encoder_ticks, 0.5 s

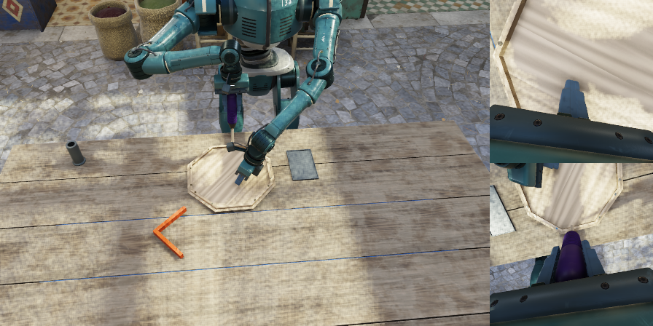R joints 74 44 -72 128 -98 102 82, 347 -143 219, 5 -1 -100, -1 -100 1, 33. L joints 73 -11 -108 39 -72 52 -77, 515 -134 24, -2 -37 -93, -87 47 -17, 0. Torso joints 410. Base. Camera 1358 -194 1064, -66 6 -75, 9 100 0
2889,2549,1224,3510,935,3211,2980,33,2873,1925,821,2492,1228,2643,1173,0,410,0,0,2048

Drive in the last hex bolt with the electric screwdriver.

2930,2433,1180,3466,939,3206,3059,0,2863,1918,821,2475,1227,2639,1163,0,411,0,0,2048
